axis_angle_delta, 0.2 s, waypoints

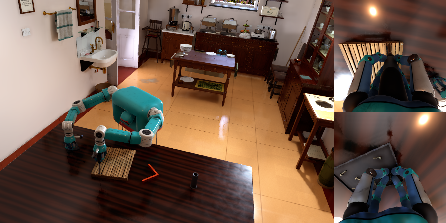R 553 -157 776, 0 1 -100, 99 15 0, 11, tips 0 -12 123, 12 0 123, 0 13 123, -13 0 123. L 546 237 918, 7 -3 -100, 99 -12 8, 22, tips 0 19 122, 19 0 122, 0 -17 122, -17 0 122. Base. Camera 1261 1415 2069, -66 -57 -49, -69 72 8

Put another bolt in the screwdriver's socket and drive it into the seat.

right position: 0.1 0.0 0.0; rotation: -0.31 -0.94 0.14 0.1; thumb: 0.0 0.0 0.0; index: 0.0 0.0 0.0; middle: 0.0 0.0 0.0; ring: 0.0 0.0 0.0
left position: 0.1 0.1 -0.3; rotation: 0.68 -0.70 0.21 0.4; gripper: 0.8; thumb: -0.1 -2.1 -1.2; index: -3.0 -0.3 -2.0; middle: -0.4 3.1 -2.3; ring: 3.2 -0.3 -2.4
base: 0.0 0.0 0.0
